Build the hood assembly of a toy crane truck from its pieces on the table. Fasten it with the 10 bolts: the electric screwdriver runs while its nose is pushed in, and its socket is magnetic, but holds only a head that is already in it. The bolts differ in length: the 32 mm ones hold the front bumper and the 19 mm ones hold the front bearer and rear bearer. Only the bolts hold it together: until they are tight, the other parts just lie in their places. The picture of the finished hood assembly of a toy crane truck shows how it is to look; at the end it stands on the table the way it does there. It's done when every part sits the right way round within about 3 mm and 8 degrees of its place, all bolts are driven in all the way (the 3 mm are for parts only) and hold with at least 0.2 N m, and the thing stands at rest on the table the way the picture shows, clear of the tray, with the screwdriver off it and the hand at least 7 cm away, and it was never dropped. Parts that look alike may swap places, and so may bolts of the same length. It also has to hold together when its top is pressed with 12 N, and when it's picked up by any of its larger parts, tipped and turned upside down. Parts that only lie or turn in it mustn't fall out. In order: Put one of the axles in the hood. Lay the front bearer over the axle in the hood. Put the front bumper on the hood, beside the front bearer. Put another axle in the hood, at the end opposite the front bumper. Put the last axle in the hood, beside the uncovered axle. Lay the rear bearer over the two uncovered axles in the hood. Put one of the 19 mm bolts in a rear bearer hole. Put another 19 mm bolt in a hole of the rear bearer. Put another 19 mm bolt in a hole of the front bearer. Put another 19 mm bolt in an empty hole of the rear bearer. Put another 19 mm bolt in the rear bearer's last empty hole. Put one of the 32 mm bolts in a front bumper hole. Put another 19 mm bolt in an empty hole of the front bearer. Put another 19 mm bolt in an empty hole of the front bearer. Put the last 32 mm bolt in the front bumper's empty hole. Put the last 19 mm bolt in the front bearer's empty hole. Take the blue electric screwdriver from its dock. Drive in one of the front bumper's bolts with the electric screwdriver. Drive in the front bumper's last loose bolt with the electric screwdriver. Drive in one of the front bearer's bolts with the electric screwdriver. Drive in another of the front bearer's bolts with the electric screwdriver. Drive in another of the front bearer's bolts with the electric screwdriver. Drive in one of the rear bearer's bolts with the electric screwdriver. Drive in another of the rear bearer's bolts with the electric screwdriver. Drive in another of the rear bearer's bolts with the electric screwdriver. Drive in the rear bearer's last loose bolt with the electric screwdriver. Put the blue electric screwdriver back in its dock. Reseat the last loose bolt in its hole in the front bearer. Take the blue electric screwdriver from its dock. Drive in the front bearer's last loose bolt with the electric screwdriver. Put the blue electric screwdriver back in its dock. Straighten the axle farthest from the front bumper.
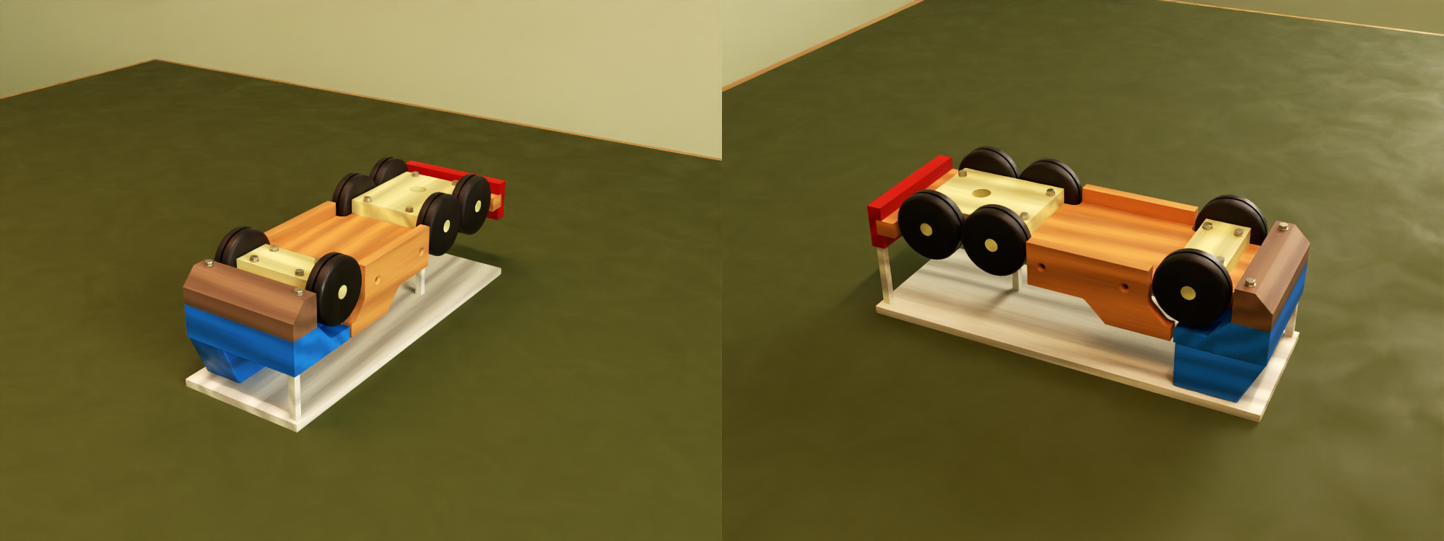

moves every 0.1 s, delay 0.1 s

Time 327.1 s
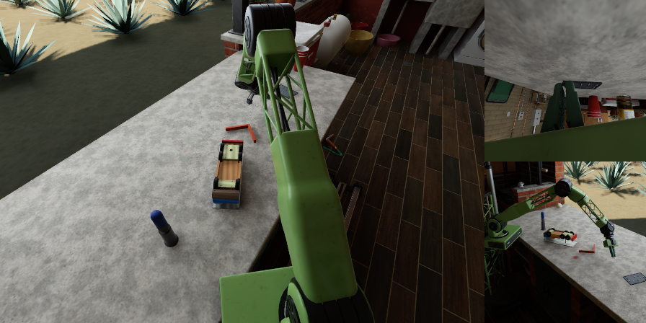C547 R533668530558571541426525562006e513547419 E492548

hold
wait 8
R500498500
R500494499
R498488496500500501500
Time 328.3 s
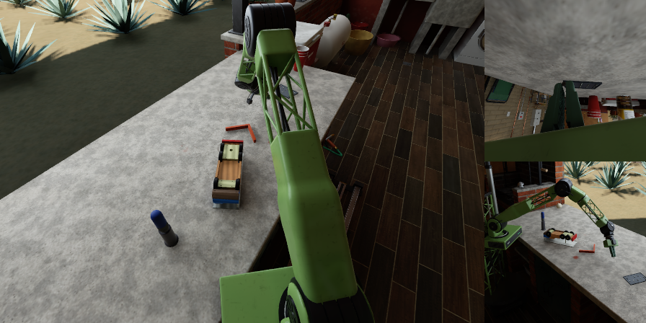C547 R533667530558571541426525562006e512546418 E492548

R494481489499501503500
R490476479497503506500
R484475467495505509500
R480479459492506512500
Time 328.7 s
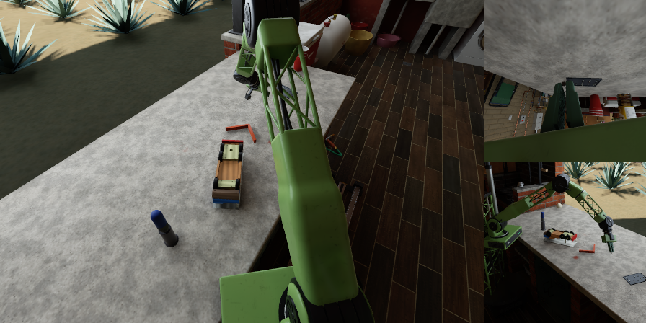C547 R529658521553577536426521564006e512535411 E492548

R477483453490506514500
R475486450489506515500
R473489448489506515500
R472491448489506516500
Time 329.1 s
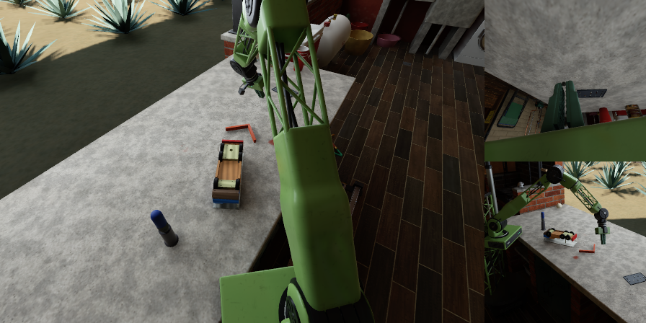C547 R518651500538590520428515568006e513520400 E492548

R471493447489506517500
R471494446489506518500
R471496447490506518500
R471496447490506518500
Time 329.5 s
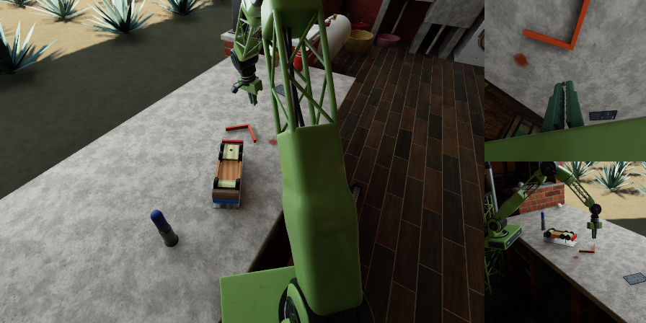C547 R506649477516599504431508572006e514509390 E492548

R471496447490506518500
R472497446490507518500
R472499447490507518500
R472500447491508518500
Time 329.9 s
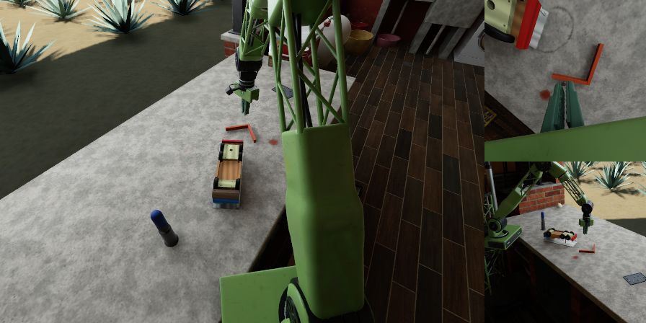C547 R492647451486598489439501579006e517501381 E492548

R471501448491508517500
R472502450491508516500
R474506454492508515500
R478509460493508512500
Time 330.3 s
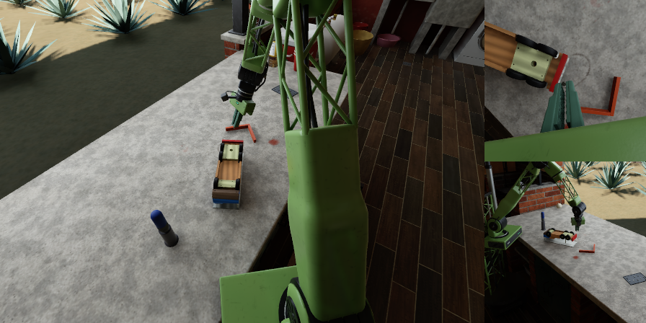C547 R481649430463591481450498586006e518497376 E492548

R484512470493506508500
R490515481495504505500
R495516491497502503500
R498513497
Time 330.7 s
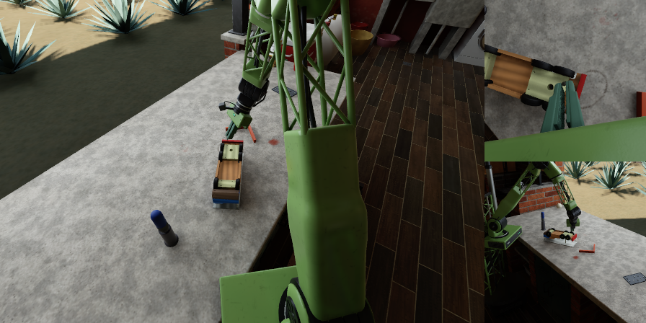C547 R477655422457587478454500589006e517499379 E492548

R500509499
R500505500
hold
R500501500
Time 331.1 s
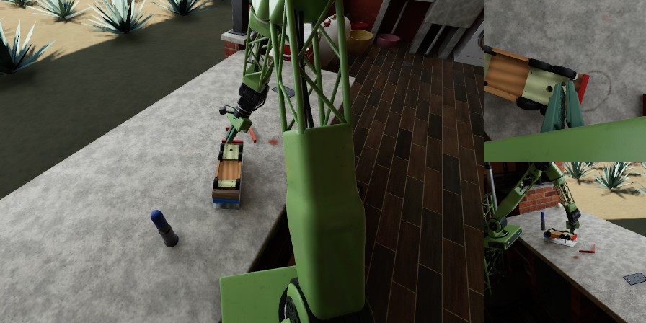C547 R477657422456587478454500589006e517501381 E492548

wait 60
R500501500
R500502500
R500503500
R500503500
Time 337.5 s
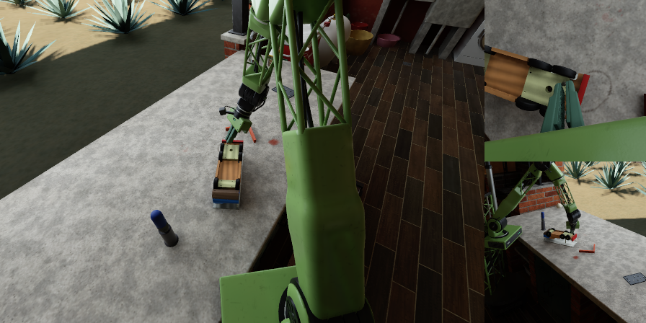C547 R477658422456587478454500589006e516501382 E492548

R500503500
R500502500
R500502500
R500502500
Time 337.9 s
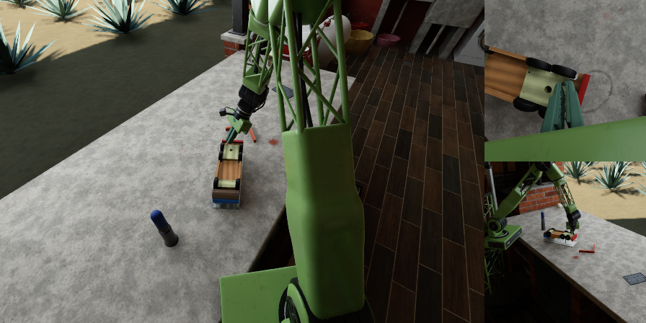C547 R477659422456587478454500589006e516502383 E492548

R500502500
R500502500
R500503500
R500503500
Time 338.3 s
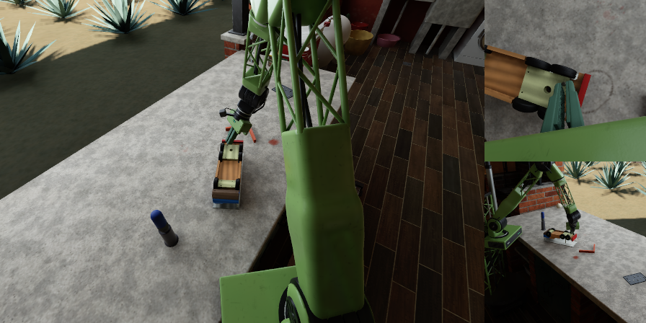C547 R477660422456587478454500589006e516503383 E492548

R500502500
R500502500
hold
hold
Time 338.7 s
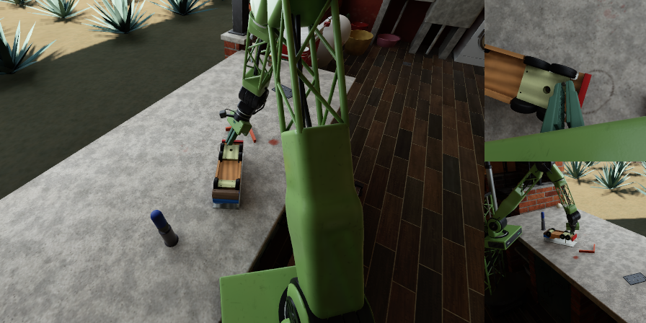C547 R477661422456587478454500589006e516503384 E492548

hold
hold
hold
R500500500500500500514
